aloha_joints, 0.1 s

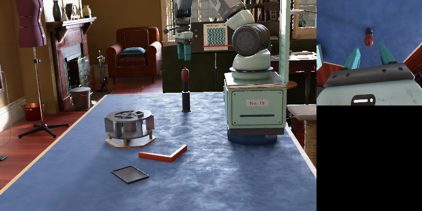R joints 27 34 -37 102 25 52 74, 279 -419 273, 0 0 -100, 50 -86 0, 58. Camera 162 1527 528, 13 -96 -25, -99 -12 -5
[0.470, 0.594, -0.653, 1.783, 0.442, 0.916, 1.299, 0.61]

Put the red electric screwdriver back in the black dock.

done
